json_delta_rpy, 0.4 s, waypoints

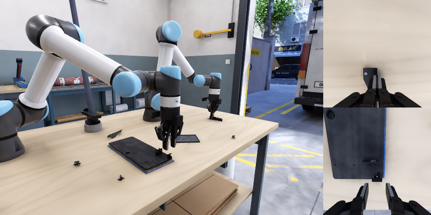R 582 74 84, 0 -1 -100, 2 100 -1, 34. L 349 743 37, 0 -5 -100, 2 100 -5, 0. Camera 1067 -408 379, -72 66 -22, 67 74 0

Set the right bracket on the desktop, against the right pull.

{"right": {"rotation": {"roll": -0.1, "pitch": 0.0, "yaw": 0.0}}, "left": {"position": {"x": -0.2, "y": -0.2, "z": 36.8}}}
